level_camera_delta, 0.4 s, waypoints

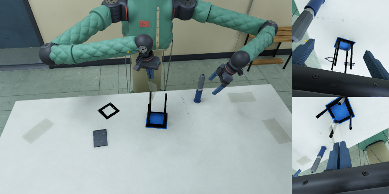R 24 771 900, 18 98 6, -93 15 35, 2. L 369 864 928, -48 88 3, -3 2 -100, 105. Base. Camera 1114, 0 72 70, 100 1 0

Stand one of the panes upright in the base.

R502501490504506516498 L583550526500497483500 B500500500
